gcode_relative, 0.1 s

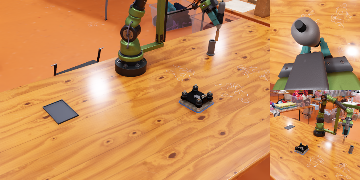R 197 412 240, 62 19 -76, 29 -96 -1, 33. Camera 1199 -852 815, -68 50 -54, 59 81 1

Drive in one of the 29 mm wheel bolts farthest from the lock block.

G91 G1 X14.7 Y-16.5 Z1.2 A0.1 B0.1 C-4.1 S0.0
